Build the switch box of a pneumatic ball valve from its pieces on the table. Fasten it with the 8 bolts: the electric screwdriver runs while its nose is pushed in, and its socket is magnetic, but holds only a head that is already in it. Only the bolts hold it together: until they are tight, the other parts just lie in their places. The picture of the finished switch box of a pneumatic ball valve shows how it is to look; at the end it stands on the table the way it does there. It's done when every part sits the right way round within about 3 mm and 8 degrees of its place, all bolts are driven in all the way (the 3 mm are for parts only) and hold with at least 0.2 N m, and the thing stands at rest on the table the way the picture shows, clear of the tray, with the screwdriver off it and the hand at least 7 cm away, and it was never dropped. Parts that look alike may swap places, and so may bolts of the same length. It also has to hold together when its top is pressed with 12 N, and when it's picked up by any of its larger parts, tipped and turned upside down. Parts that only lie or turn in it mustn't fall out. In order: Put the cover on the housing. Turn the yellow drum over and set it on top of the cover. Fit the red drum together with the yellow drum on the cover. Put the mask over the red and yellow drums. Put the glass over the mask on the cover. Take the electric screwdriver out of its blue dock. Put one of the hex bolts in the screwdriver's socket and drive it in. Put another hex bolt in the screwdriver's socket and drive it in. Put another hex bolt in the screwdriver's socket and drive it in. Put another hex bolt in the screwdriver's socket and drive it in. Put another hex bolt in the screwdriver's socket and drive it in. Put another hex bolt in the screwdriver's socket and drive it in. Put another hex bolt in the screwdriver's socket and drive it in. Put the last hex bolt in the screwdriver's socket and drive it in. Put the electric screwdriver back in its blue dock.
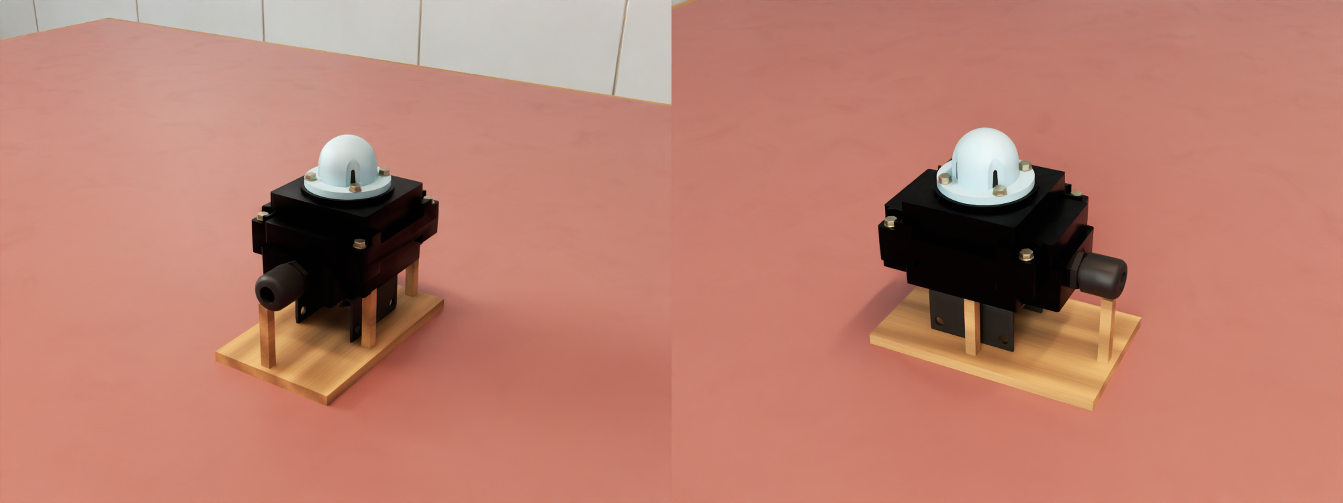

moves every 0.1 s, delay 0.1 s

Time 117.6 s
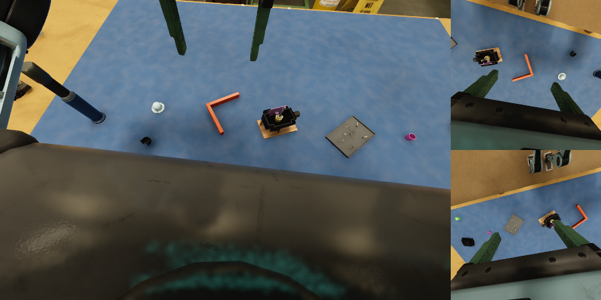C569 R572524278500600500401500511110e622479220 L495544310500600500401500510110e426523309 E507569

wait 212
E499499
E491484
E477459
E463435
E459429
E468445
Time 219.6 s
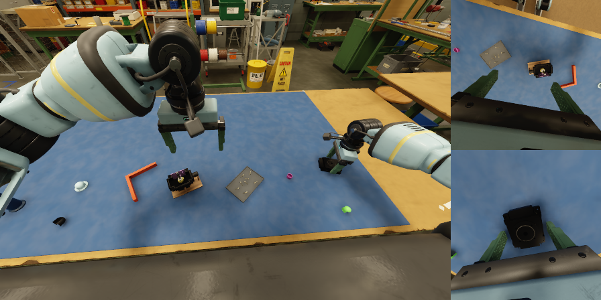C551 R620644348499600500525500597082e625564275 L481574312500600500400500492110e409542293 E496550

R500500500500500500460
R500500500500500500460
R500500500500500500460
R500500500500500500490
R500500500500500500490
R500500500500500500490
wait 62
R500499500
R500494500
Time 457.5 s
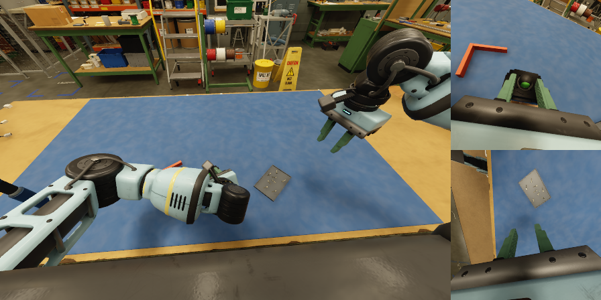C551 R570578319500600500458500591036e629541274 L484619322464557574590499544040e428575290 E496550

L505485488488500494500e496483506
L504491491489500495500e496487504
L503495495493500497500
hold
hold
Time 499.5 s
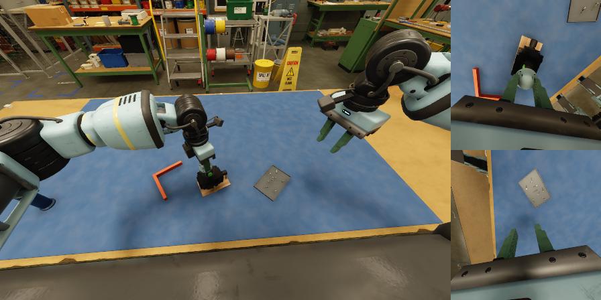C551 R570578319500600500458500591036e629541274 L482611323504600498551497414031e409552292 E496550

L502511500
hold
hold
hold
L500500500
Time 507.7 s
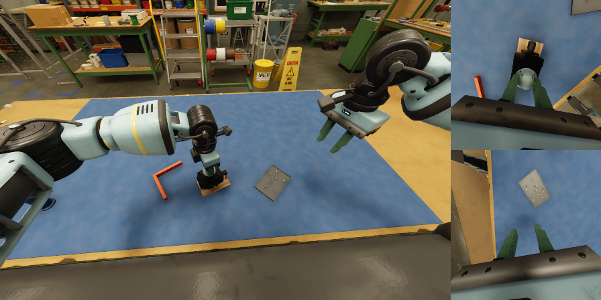C551 R570578319500600500458500591036e629541274 L484617323500600501544501410031e413554293 E496550

L500502500
hold
L499501500
L499502500
L500502500
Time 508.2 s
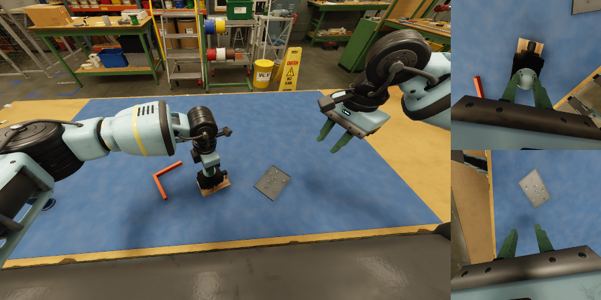C551 R570578319500600500458500591036e629541274 L484617323500600501544501410031e413554293 E496550

L500502500
hold
L500502500
L500502500
hold
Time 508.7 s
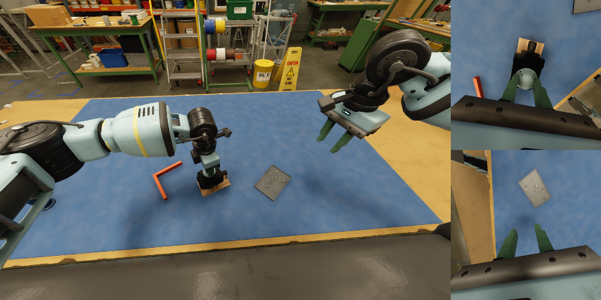C551 R570578319500600500458500591036e629541274 L483618323500600501544501410031e413555293 E496550

L500501500
hold
hold
hold
hold
Le499518497
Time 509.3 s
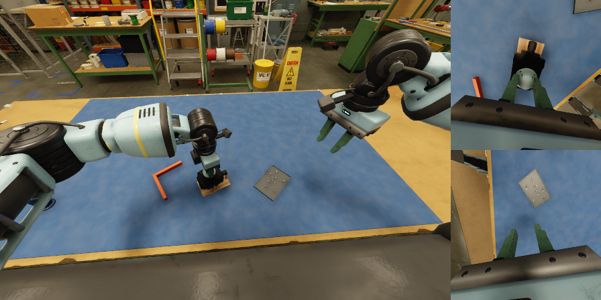C551 R570578319500600500458500591036e629541274 L483619323500600501544501410031e413555293 E496550

hold
hold
hold
hold
hold
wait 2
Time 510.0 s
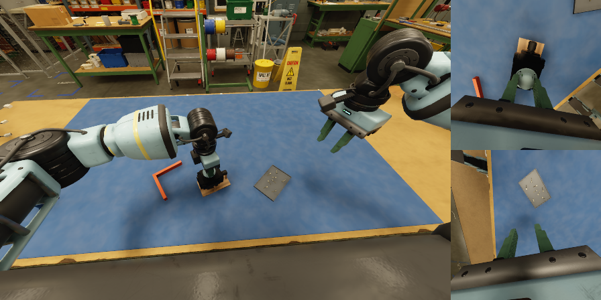C551 R570578319500600500458500591036e629541274 L484619323500600501544501410031e413559292 E496550

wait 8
L500501500
L500502500
L500502500
L500502500
hold
L500501500
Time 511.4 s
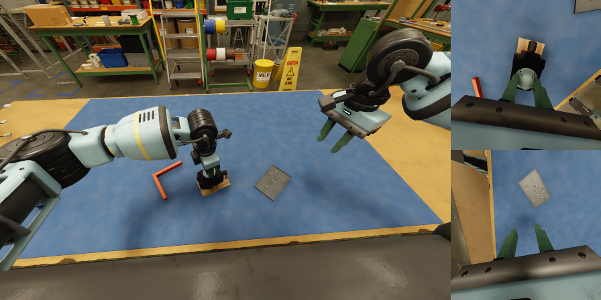C551 R570578319500600500458500591036e629541274 L483619323500600501544501410031e413560292 E496550

L500502500
hold
hold
L500501500
L500502500
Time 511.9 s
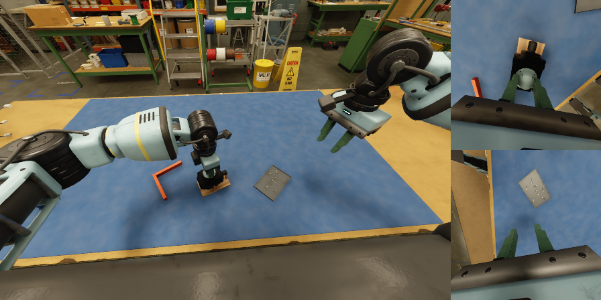C551 R570578319500600500458500591036e629541274 L483620323500600501544501410031e413560292 E496550

hold
L500501500
L500501500
L500502500
hold
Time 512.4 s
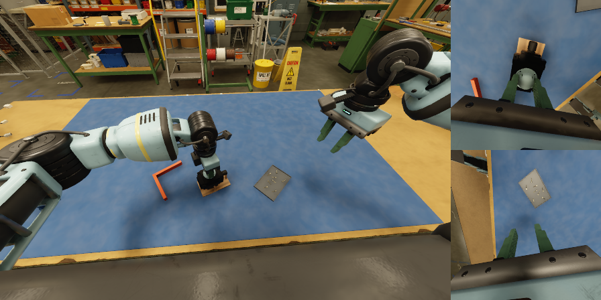C551 R570578319500600500458500591036e629541274 L483621323500600501544501410031e413560292 E496550

L500501500
L500501500
L500502500
L500502500
hold
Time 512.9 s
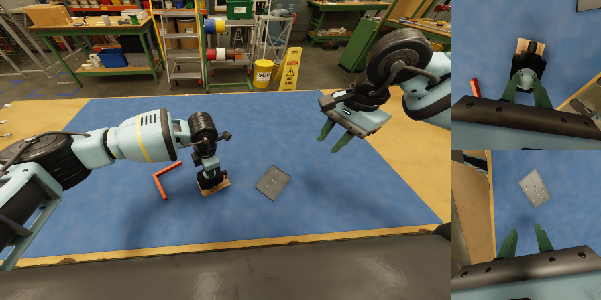C550 R570578319500600500458500591036e629541274 L484622323500600501544501410031e413561292 E496550

L500502500
hold
hold
hold
L500503500
hold
hold
L500502500
hold
hold
hold
Le501517496
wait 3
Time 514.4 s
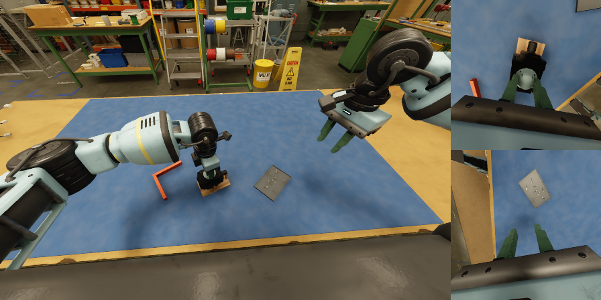C551 R570578319500600500458500591036e629541274 L484622323500600501544501410031e413565291 E496550

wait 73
L500502500500500500514
L500502500500500500511
hold
hold
hold
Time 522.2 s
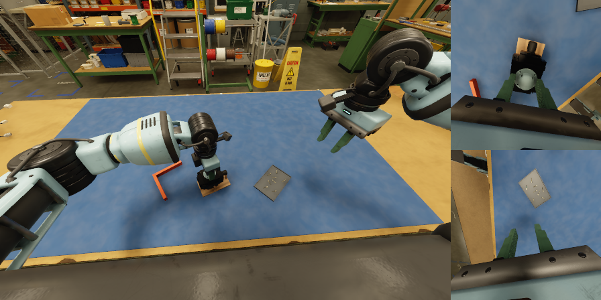C551 R570578319500600500458500591036e629541274 L484622323500600501544501410042e413565291 E496550

L500499500
L500497500
L500493500
L500488499
L500481500
L500476500
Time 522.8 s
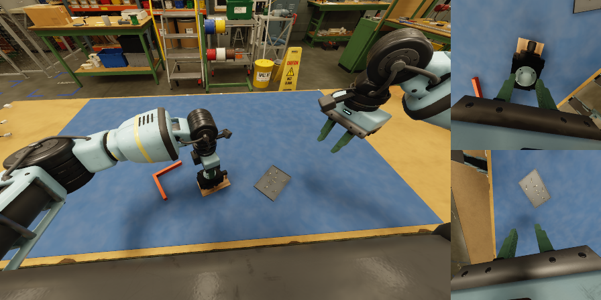C551 R570578319500600500458500591036e629541274 L484618322500600501544501410042e413564291 E496550

L500479500
L500487500
L500494500
hold
hold
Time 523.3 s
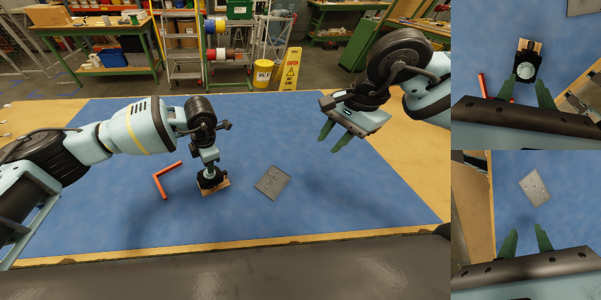C551 R570578319500600500458500591036e629541274 L484610322500600501544501410042e413559292 E496550

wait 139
L500498500500500500514
L498493500
L493488499
L483482498500501500500
L472478497500502500500
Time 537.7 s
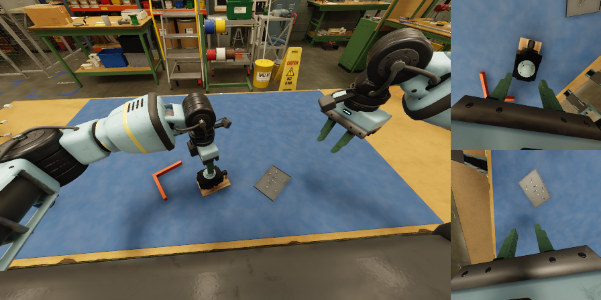C551 R570578319500600500458500591036e629541274 L482608322500600501544501410056e412558292 E496550

L461478495500503500500
L455480494500503500500
L452482494499503500500
L450484494499503500500
L450486494500503501500
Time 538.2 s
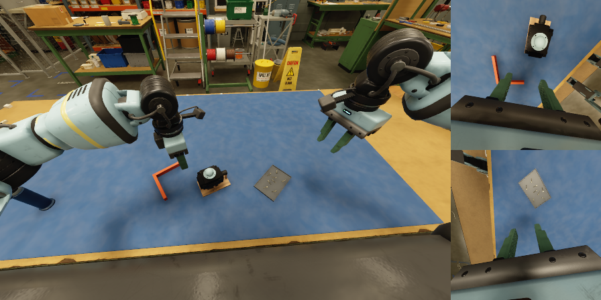C551 R570578319500600500458500591036e629541274 L462596320500600501539501408056e394553284 E496550

L450487494500503501500
L451488494499504500500
L451489493499504500500
L451489493500503500500
L450490493500503500500e474491468
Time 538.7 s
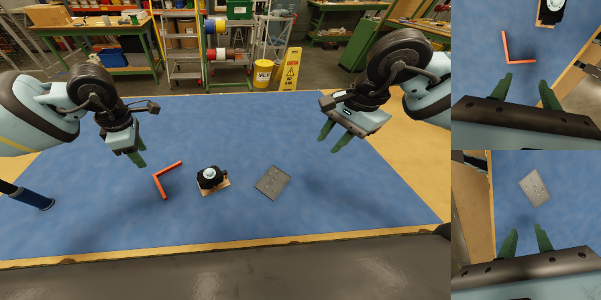C551 R570578319500600500458500591036e629541274 L434589316500600501533500406056e375549269 E496550

L450491494500503501500
L450491493499503501500
L451491493499503500500
L450493493500503500500
L450493493500504500500
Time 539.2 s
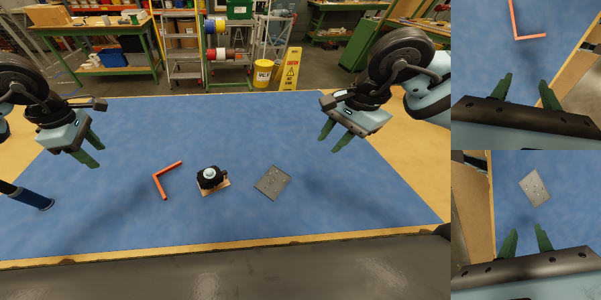C551 R570577319500600500458500591036e629541274 L407584312500600500527500404056e363545251 E496550

L450493493500504500500
L450494493500503501500
L450495493500503501500
L449494494500503500500e494494480
L449495494500503500500
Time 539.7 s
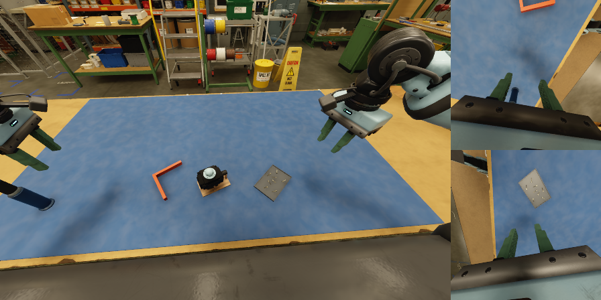C551 R570578319500600500458500591036e629541274 L379580308500600500521500402056e357544236 E496550

L450496494500504501500
L449498494500504501500
L449500494500503500500
L449501493500503501500
L449503493500504501500
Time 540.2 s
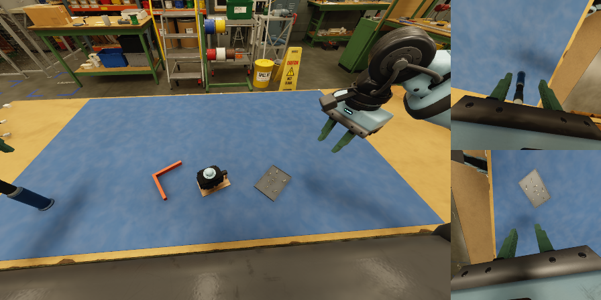C551 R570577318500600500458500591036e629541274 L352578304501600500514500401056e355542229 E496550

L452507494500503501500
L459511495500503501500
L470513497
L483513499500501500500
L493510500
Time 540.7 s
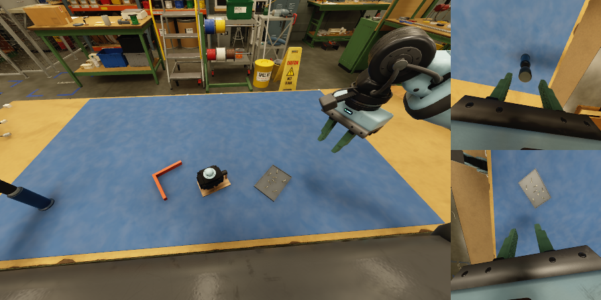C551 R570577318500600500458500591036e629541274 L328582301500600500509500400056e355543230 E496550

L498505500
L500502500500500501500
hold
hold
hold
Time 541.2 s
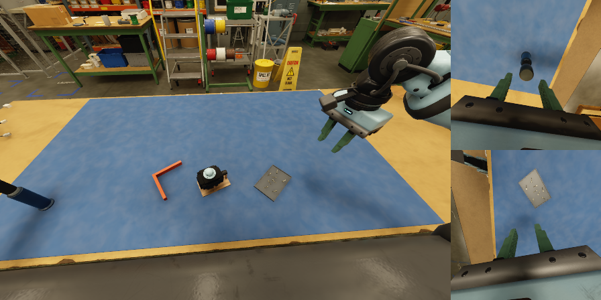C551 R570577318500600500458500591036e629541274 L326585301500600500508500400056e355543231 E496550

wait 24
L500501499
L500504499
L501510500
L501518500
L501523500
L500525501
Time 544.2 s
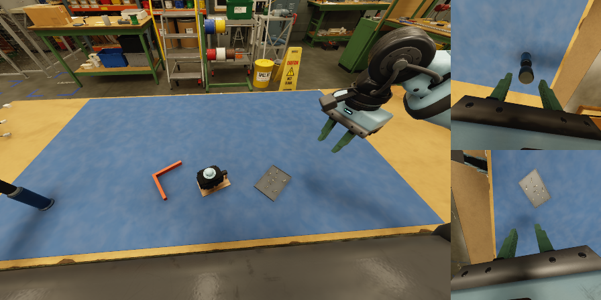C551 R570577318500600500458500591036e629541274 L327590300500600500508500400056e355544230 E496550

L500524501
L500522500
L500518500
L500512500
L500507500
